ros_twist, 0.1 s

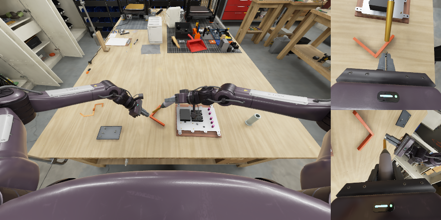R 524 -23 236, 33 78 -53, -50 62 60, 36. L 514 119 103, 0 -56 -83, -100 0 0, 3. Base. Head 0 55. Camera 129 0 709, 57 0 -82, 0 -100 0

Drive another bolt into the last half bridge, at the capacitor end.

right_twist: {linear: {x: 0.002, y: 0.031, z: -0.028}, angular: {x: 0.00, y: 0.00, z: 0.00}}
right_gripper: {position: 0.000}
left_twist: {linear: {x: 0.000, y: 0.000, z: 0.000}, angular: {x: 0.00, y: 0.00, z: 0.00}}
left_gripper: {position: 0.000}
cmd_vel: {linear: {x: 0.000, y: 0.000}, angular: {z: 0.00}}
head: {pan: 0.00, tilt: 0.00}
